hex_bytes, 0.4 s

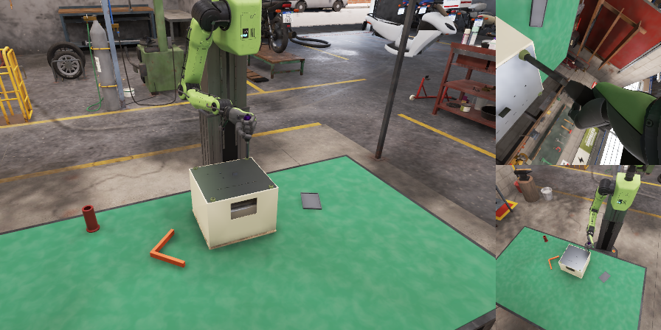R -6 508 1122, -3 6 -100, 100 4 -3, 0, tips 35 64 102, 20 38 67, 5 37 66, -10 34 60. Base. Camera 846, 0 49 87, 100 -1 0

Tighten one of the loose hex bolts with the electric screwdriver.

80E80D7F48057FD7FEFFF80080080080E8007F3800800800800800800800800800
